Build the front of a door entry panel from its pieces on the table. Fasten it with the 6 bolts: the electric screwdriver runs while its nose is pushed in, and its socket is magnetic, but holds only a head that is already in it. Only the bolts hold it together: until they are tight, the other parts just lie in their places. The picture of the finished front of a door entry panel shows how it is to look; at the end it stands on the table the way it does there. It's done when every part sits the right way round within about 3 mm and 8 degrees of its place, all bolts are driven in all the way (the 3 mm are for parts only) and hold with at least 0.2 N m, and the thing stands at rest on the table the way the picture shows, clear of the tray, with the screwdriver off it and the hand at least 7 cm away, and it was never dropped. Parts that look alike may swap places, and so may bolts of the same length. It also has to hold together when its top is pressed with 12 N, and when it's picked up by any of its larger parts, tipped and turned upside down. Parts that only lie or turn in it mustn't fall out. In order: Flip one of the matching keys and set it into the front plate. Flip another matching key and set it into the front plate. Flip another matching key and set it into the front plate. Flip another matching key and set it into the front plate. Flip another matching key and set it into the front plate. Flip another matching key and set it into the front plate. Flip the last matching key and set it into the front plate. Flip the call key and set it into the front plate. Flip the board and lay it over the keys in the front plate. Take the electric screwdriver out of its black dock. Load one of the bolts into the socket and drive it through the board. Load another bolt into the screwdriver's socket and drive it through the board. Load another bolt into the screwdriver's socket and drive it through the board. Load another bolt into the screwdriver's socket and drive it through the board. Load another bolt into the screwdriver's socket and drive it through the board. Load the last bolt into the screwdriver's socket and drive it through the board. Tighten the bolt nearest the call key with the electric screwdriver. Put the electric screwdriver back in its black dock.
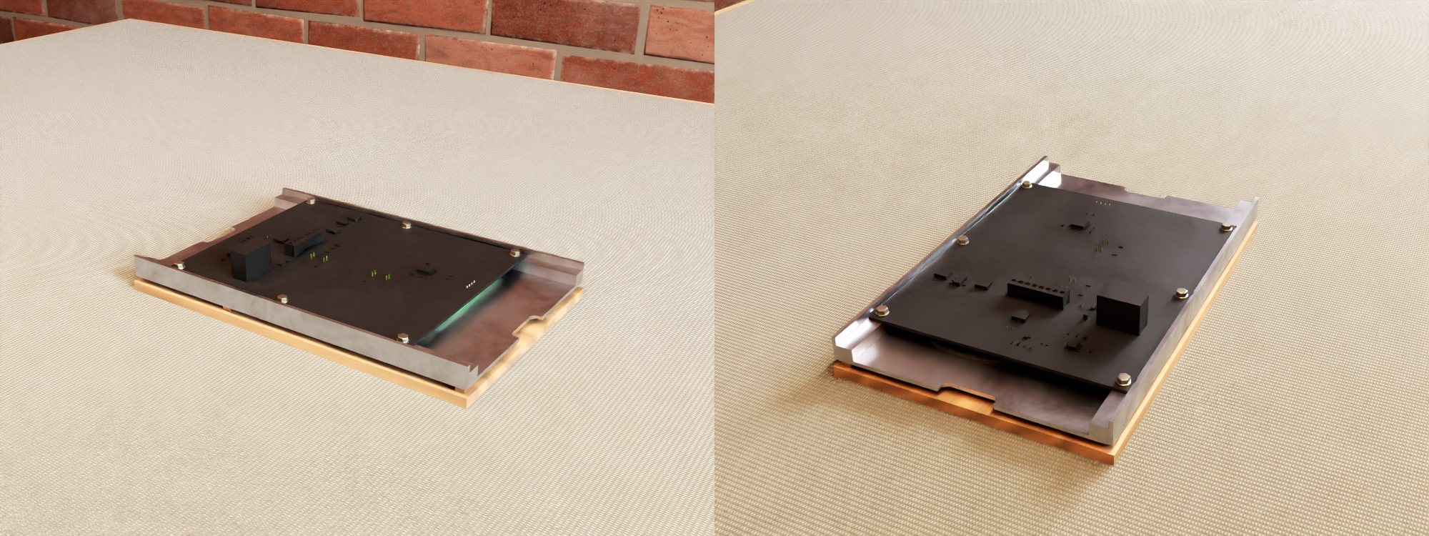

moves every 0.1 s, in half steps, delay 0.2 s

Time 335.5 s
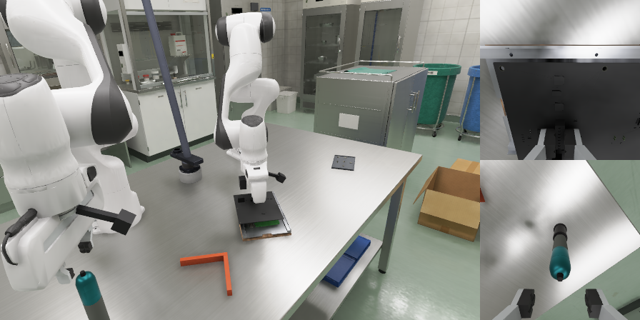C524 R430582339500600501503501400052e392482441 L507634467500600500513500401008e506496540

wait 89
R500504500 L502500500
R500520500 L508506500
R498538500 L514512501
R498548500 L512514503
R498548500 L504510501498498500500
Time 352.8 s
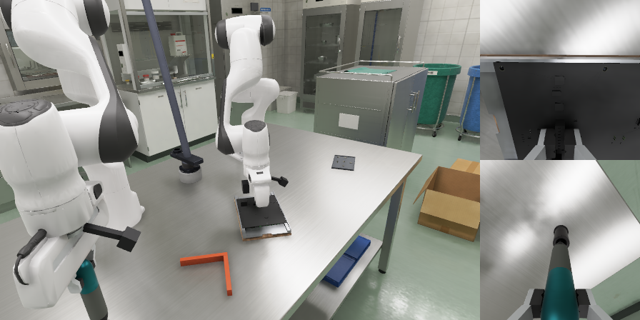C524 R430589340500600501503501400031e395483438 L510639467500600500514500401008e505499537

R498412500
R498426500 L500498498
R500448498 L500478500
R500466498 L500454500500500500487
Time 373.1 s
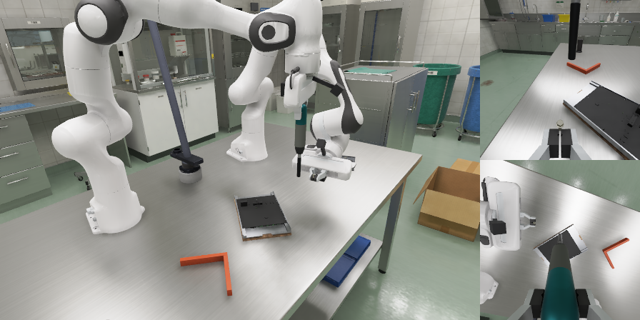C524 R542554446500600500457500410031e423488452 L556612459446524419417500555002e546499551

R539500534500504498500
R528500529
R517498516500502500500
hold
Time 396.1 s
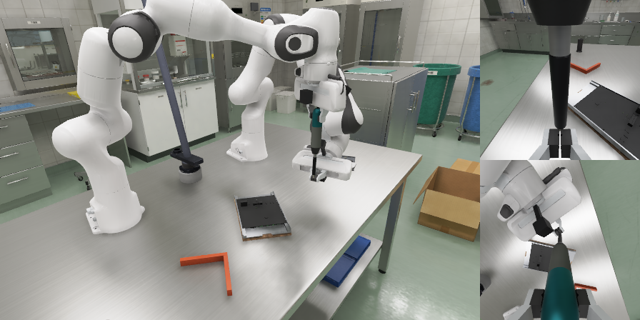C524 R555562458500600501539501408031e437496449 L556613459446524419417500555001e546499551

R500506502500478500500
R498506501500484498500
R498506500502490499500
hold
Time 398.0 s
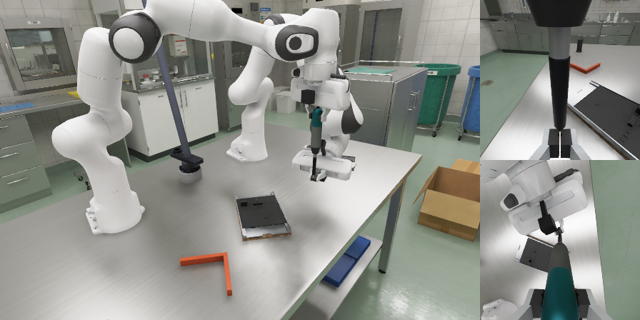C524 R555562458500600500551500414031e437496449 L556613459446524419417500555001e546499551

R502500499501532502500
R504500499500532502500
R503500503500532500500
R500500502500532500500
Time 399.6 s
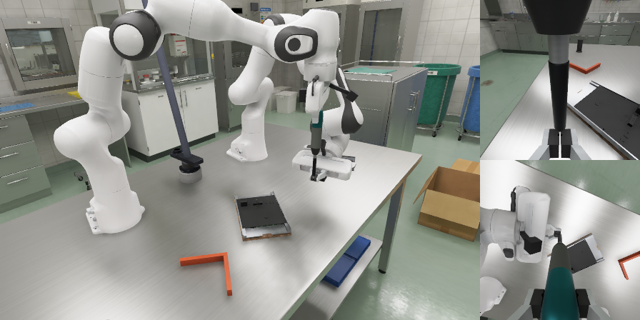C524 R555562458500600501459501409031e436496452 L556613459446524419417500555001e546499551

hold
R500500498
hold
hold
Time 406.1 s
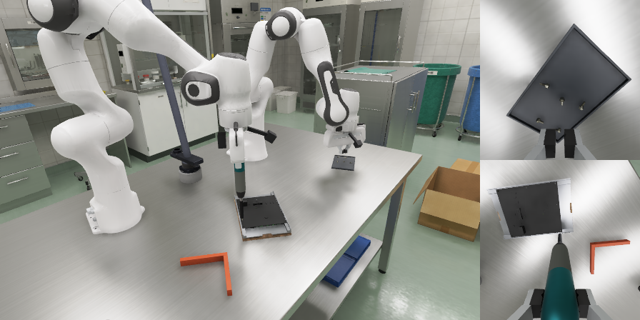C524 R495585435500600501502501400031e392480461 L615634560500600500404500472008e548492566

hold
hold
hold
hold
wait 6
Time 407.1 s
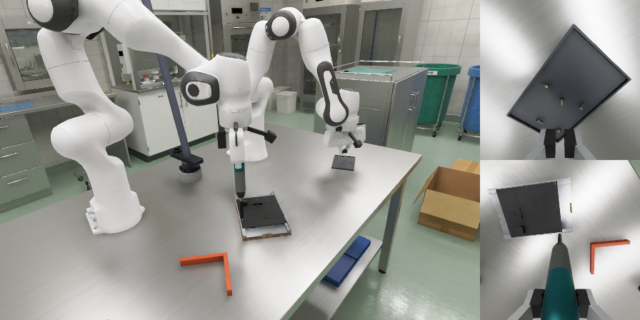C524 R495585435500600501502501400031e392480461 L615634560500600500404500472008e548492566

hold
hold
hold
hold
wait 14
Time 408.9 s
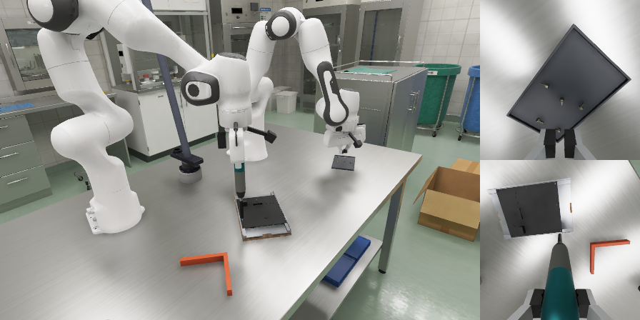C524 R495585435500600501502501400031e392480461 L615634560500600500404500472008e548492566

hold
hold
hold
hold
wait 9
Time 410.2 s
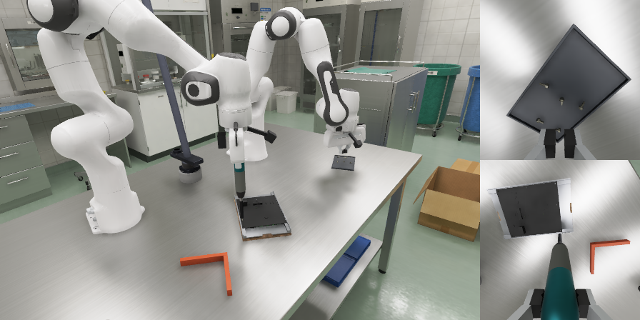C524 R495585435500600501502501400031e392480461 L615634560500600500404500472008e548492566

hold
hold
hold
hold
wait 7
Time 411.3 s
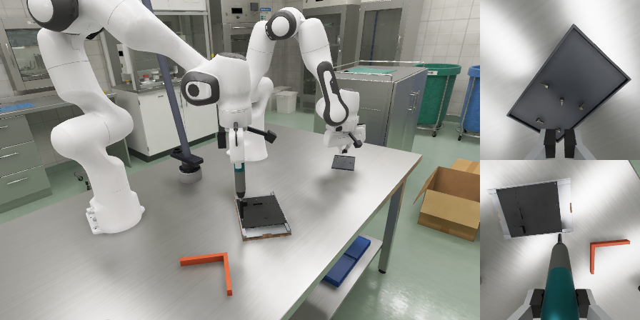C524 R495585435500600501502501400031e392480461 L615634560500600500404500472008e548492566

hold
hold
hold
hold
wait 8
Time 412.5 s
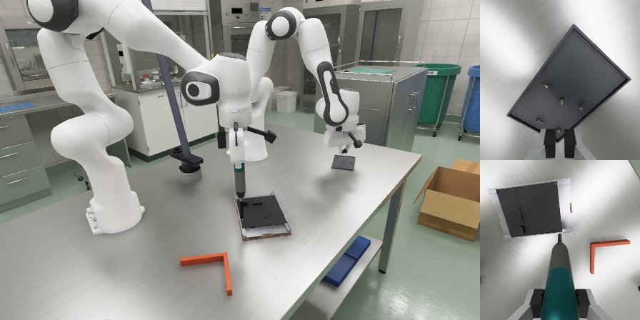C524 R495585435500600501502501400031e392480461 L615634560500600500404500472008e548492566

hold
hold
hold
hold
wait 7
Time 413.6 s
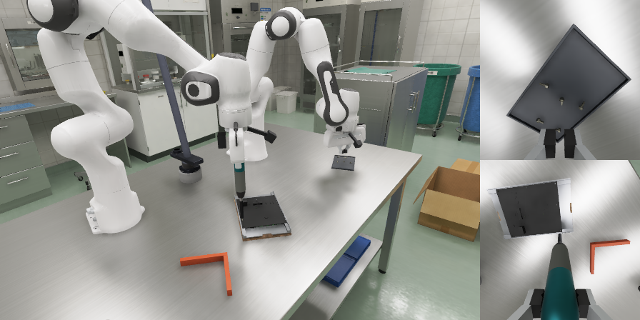C524 R495585435500600501502501400031e392480461 L615634560500600500404500472008e548492566

hold
hold
hold
hold
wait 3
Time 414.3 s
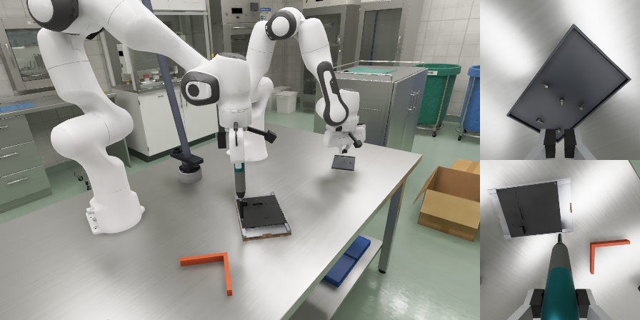C524 R495585435500600501502501400031e392480461 L615634560500600500404500472008e548492566

hold
hold
hold
hold
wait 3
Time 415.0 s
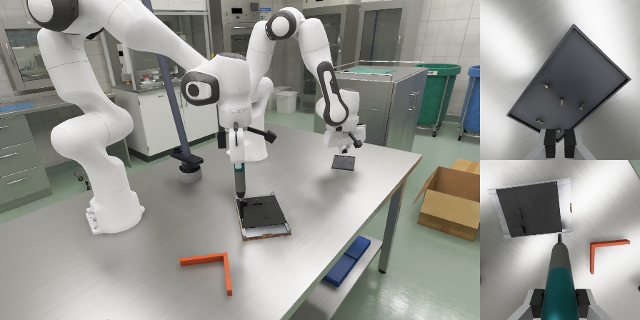C524 R495585435500600501502501400031e392480461 L615634560500600500404500472008e548492566

hold
hold
hold
hold
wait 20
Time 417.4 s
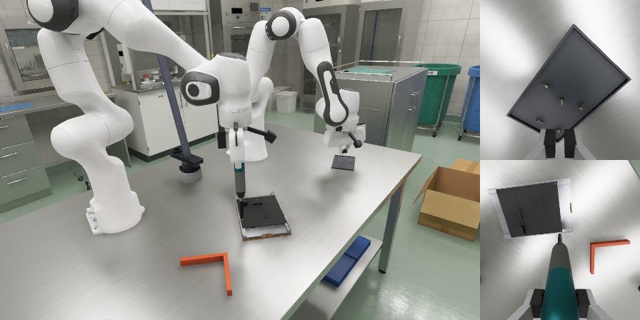C524 R495585435500600501502501400031e392480461 L615634560500600500404500472008e548492566

hold
hold
hold
hold
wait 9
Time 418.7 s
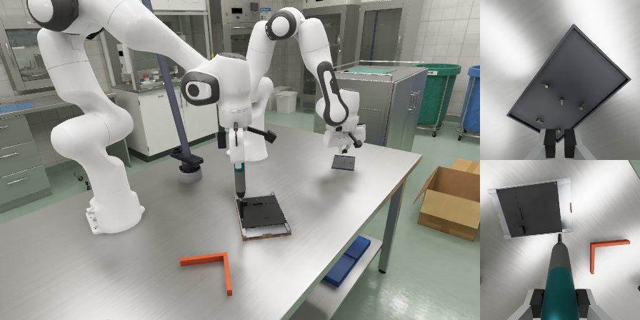C524 R495585435500600501502501400031e392480461 L615634560500600500404500472008e548492566

hold
hold
hold
hold
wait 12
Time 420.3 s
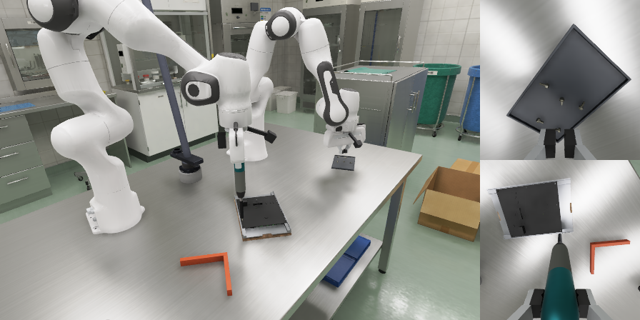C524 R495585435500600501502501400031e392480461 L615634560500600500404500472008e548492566

hold
hold
hold
hold
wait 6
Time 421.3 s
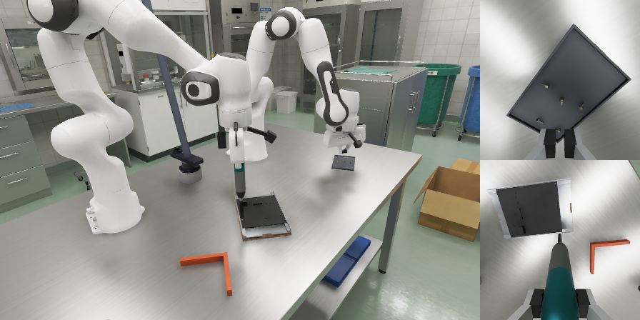C524 R495585435500600501502501400031e392480461 L615634560500600500404500472008e548492566

hold
hold
hold
hold
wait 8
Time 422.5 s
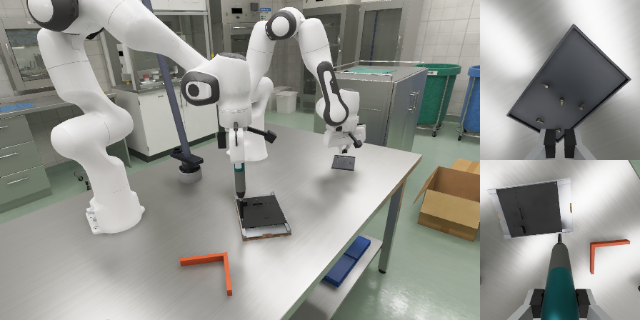C524 R495585435500600501502501400031e392480461 L615634560500600500404500472008e548492566

hold
hold
hold
hold
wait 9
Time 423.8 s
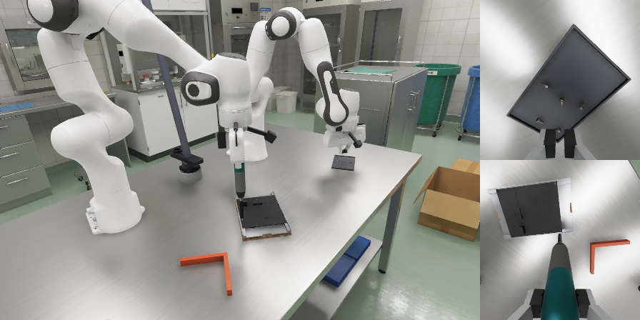C524 R495585435500600501502501400031e392480461 L615634560500600500404500472008e548492566

hold
hold
hold
hold
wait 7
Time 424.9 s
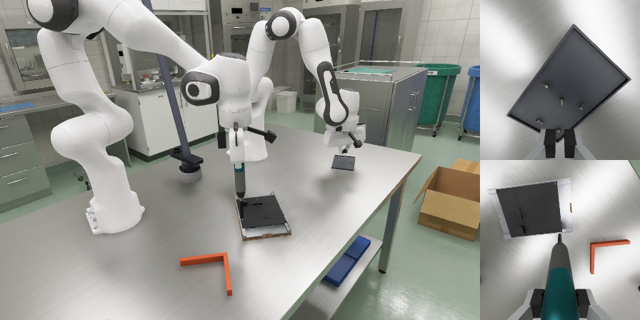C524 R495585435500600501502501400031e392480461 L615634560500600500404500472008e548492566

hold
hold
hold
hold
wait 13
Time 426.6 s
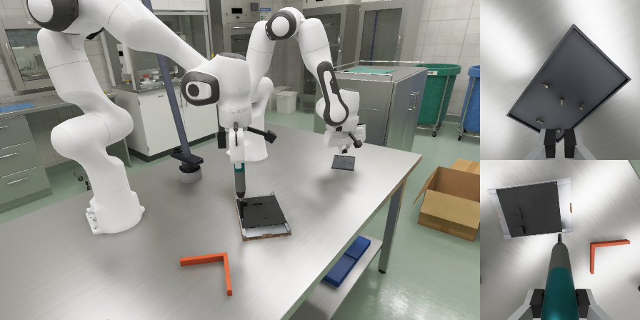C524 R495585435500600501502501400031e392480461 L615634560500600500404500472008e548492566

hold
hold
hold
hold
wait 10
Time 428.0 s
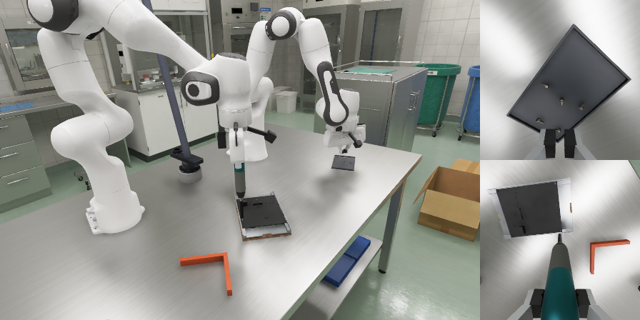C524 R495585435500600501502501400031e392480461 L615634560500600500404500472008e548492566

hold
hold
hold
hold
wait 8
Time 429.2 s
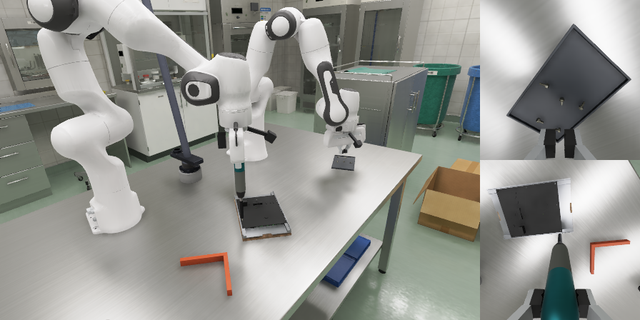C524 R495585435500600501502501400031e392480461 L615634560500600500404500472008e548492566

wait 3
R502506500 L500508498
R504520499 L499526498500502500500
R504528499 L497538497
R502524499 L499538498500502500500
R500514500 L500528498
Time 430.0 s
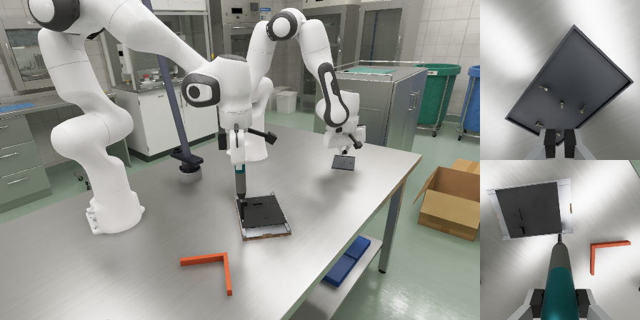C524 R496587435500600501502501400031e394480461 L615636559500600500404500473008e550494565

R498508501 L500520500
R500502500 L500512500
R503500497 L500508500
L500504500
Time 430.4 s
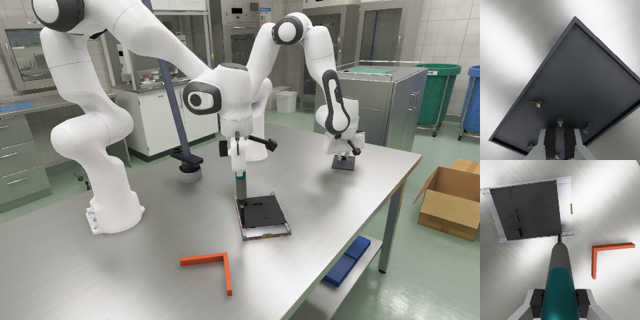C524 R496591435500600501502501400031e396480459 L615642559500600500404500473008e555498562

R501498502
R499498506 L500500502
R495498505
R494500501 L500500500500500500492
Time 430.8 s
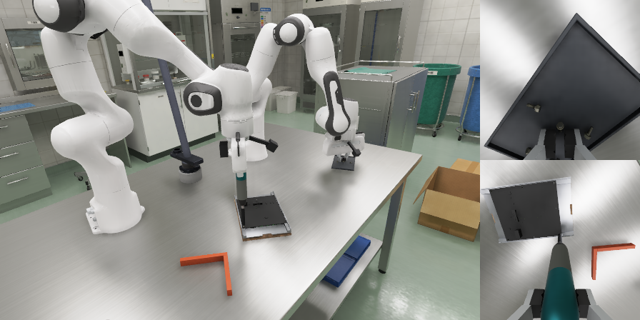C524 R496591435500600501502501400031e397480459 L615644559500600500404500473008e556499562

R495500495
R498500493
R503500495
R506500499
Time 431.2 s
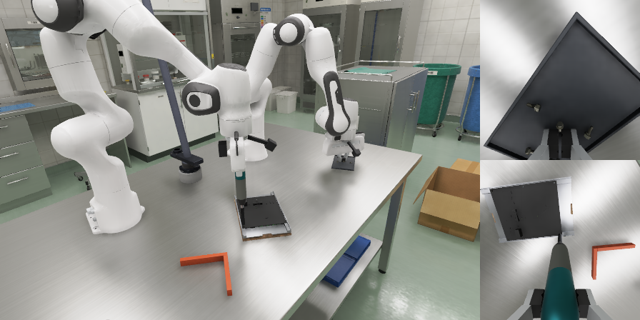C524 R495591435500600501502501400031e396480460 L615644559500600500404500473002e556499562

R503500505
R501500506
R497500505
R496500501
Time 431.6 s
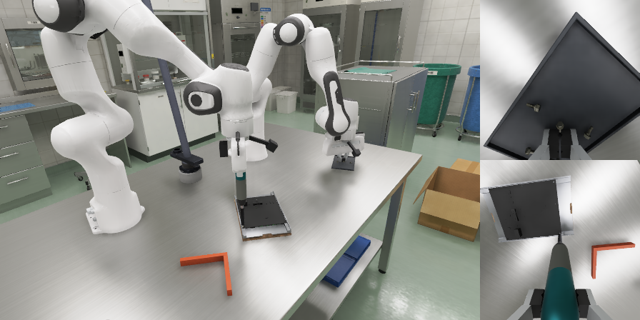C524 R496591435499600501502501400031e397480459 L615644559500600500404500473002e556499562

R497502497
R499502496
R501502496
R502502499
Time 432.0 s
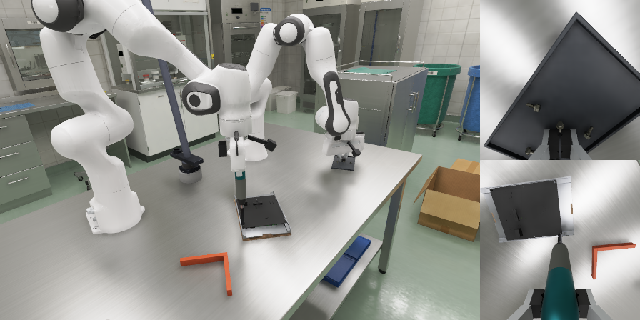C524 R495591435500600501502501400031e396480460 L615644559500600500404500473002e556499562

R502500500
hold
R500502500
hold
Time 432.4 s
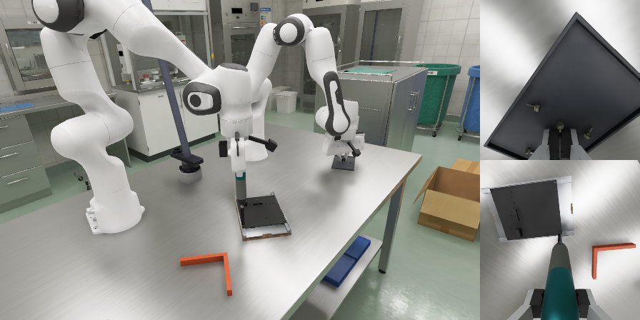C524 R496591435500600502502502400031e396480459 L615644559500600500404500473002e556499562

R500504500
R500506500
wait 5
R500502500
R500496500
R500494500
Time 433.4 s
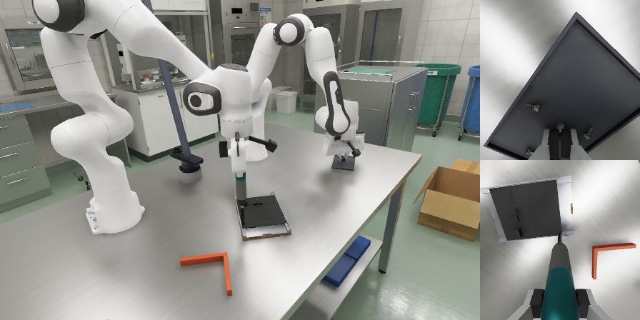C524 R496591435500600501502501400031e397480459 L615644559500600500404500473002e556499562

R498500500
R500500498
R505500495
R507500498
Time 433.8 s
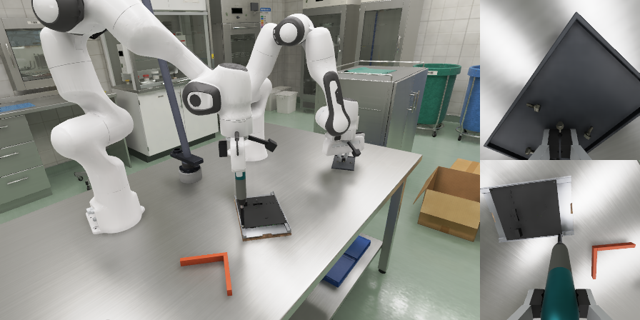C524 R496591435500600501502501400031e396480459 L615644559500600500404500473002e556499562

R503500503
R500500508
R496500507
R493498502
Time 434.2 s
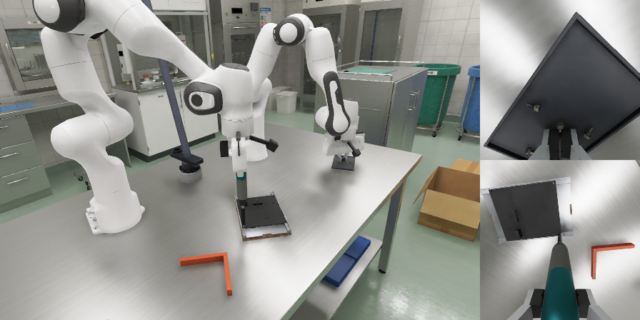C524 R496591435499600501502501400031e397480459 L615644559500600500404500473002e556499562

R491498496
R494498492
R500498492
R505498495
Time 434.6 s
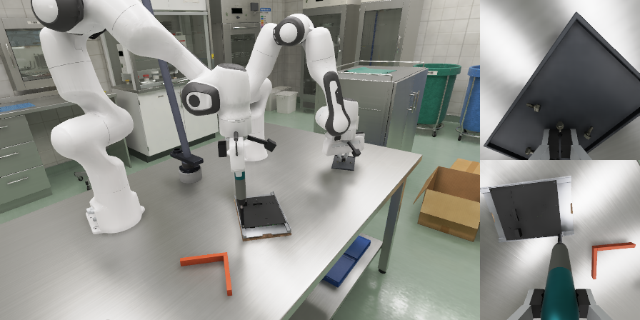C524 R495591435501600501502501400031e396480460 L615644559500600500404500473002e556499562

R507498498
R506498501
R502498507
R498498508
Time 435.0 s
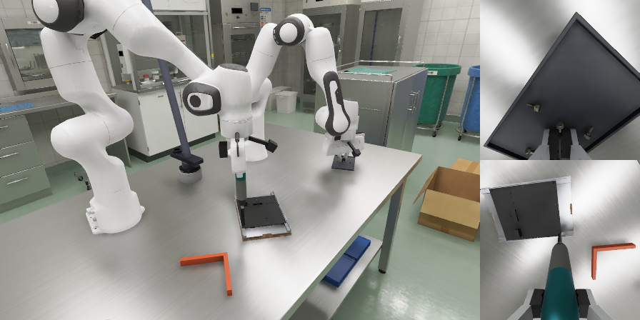C524 R496591434500600502502502400031e397480459 L615644559500600500404500473002e556499562

R495498505
R494496501
R495498497
R497498495
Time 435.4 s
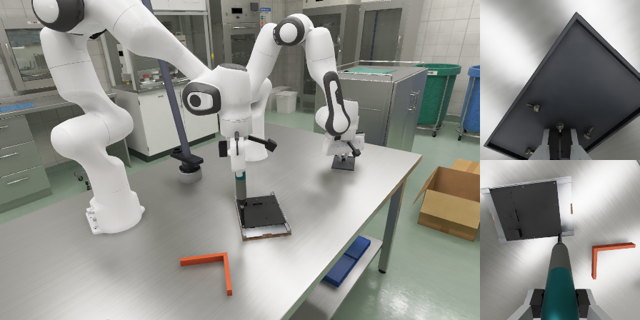C524 R495591435500600501502501400031e396480460 L615644559500600500404500473002e556499562

R503500495
R505500497
R506500499
R505500503
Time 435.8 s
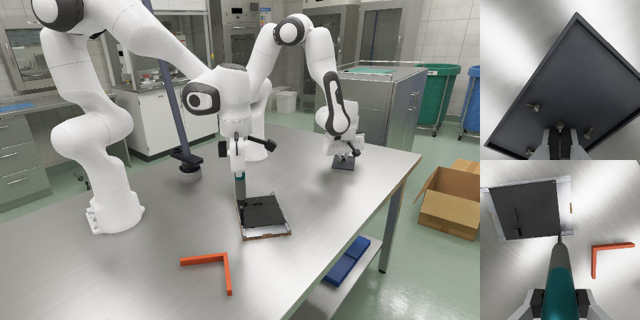C524 R495591435500600501502501400031e396480459 L615644559500600500404500473002e556499562

R501500506
R497500505
R495500503
R496498499
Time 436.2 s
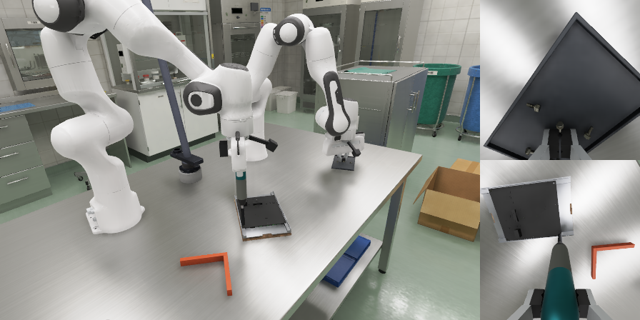C524 R496591435500600501502501400031e397480459 L615644559500600500404500473002e556499562

R497498497
hold
R501498496
R503498497
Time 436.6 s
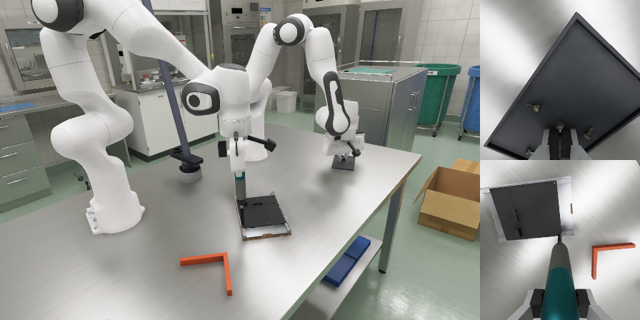C524 R495591435501600501502501400031e396480460 L615644559500600500404500473002e556499562

R502500499
R500502502
R500504502
hold
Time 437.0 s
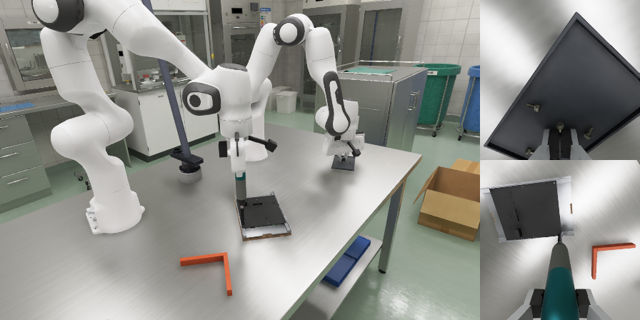C524 R496591435500600502502502400031e396480459 L615644559500600500404500473002e556499562

hold
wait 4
R500494500
R500474502
R501460502
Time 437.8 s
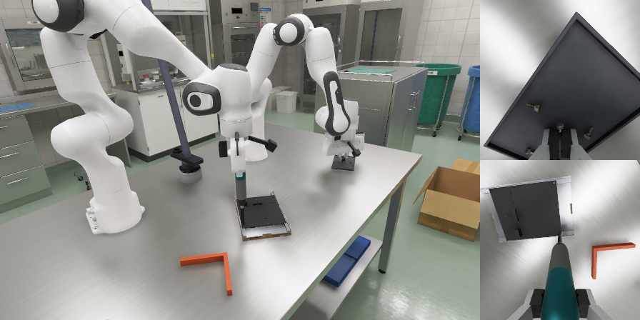C524 R496591435500600501502501400031e396480459 L615644559500600500404500473002e556499562

R502460500
R500474498
hold
hold
